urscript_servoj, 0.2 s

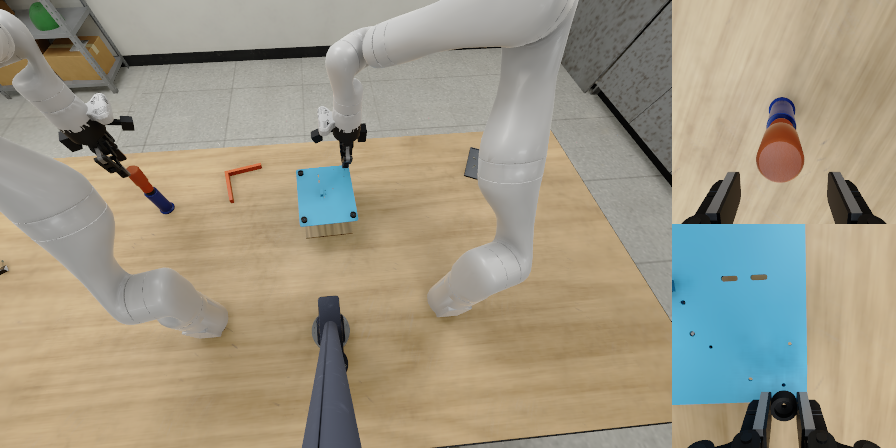R joints 15 34 -25 92 16 58 45, 470 -81 162, 0 0 -100, 100 0 0, 17. L joints -10 21 24 96 -9 65 103, 441 527 237, 0 0 -100, -92 -40 0, 58. Camera -96 -5 807, 47 -4 -88, -8 -100 0
servoj([0.2586, 0.5941, -0.4450, 1.6020, 0.2864, 1.0115, 0.7787]) # right
rq_move(205) # right
servoj([-0.1752, 0.3650, 0.4210, 1.6722, -0.1608, 1.1399, 1.7971]) # left
rq_move(82) # left

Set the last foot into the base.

servoj([0.2595, 0.5964, -0.4438, 1.6051, 0.2880, 1.0059, 0.7770]) # right
rq_move(226) # right
